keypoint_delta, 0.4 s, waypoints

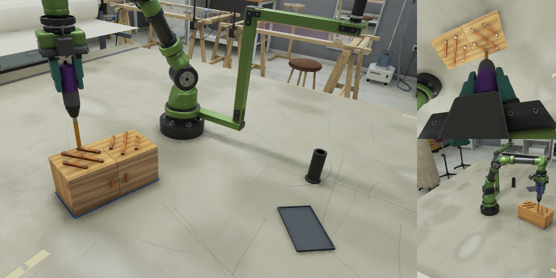R -312 288 709, 1 100 -2, -84 0 -54, 37. Camera 1348, 3 51 86, 100 -6 0

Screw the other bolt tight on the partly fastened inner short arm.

R500501500491500495509500504
